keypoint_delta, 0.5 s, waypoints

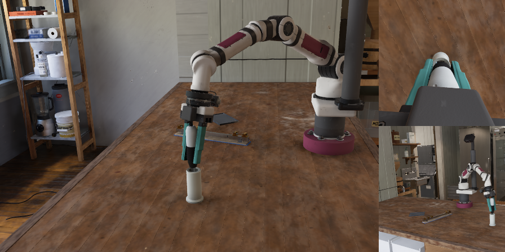R -12 390 934, -17 97 -20, -75 1 67, 30. Camera 516, -1 31 95, 100 4 0

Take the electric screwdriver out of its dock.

R492413517479501522524500482
